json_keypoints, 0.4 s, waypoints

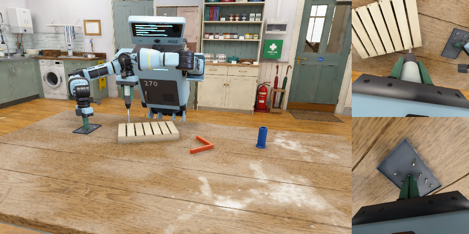R 518 -303 15, -1 0 -100, 45 89 0, 2. L 456 -65 192, 0 -1 -100, 1 -100 1, 35. Base. Camera 1623 489 491, -93 -22 -31, -24 97 2
{"right": {"points": [518.5, -303.3, 135.1, 512.9, -313.0, 15.1, 522.7, -293.6, 15.0]}, "left": {"points": [455.5, -64.3, 311.7, 456.2, -93.0, 192.0, 455.8, -37.6, 191.5]}, "base": [0.0, 0.0, 0.000]}

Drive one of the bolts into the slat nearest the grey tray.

{"right": {"points": [518.4, -303.5, 135.0, 513.3, -312.5, 15.0, 522.3, -294.6, 15.0]}, "left": {"points": [458.5, -68.9, 310.7, 457.5, -91.7, 190.7, 457.2, -46.3, 190.7]}, "base": [0.1, 0.1, 0.000]}
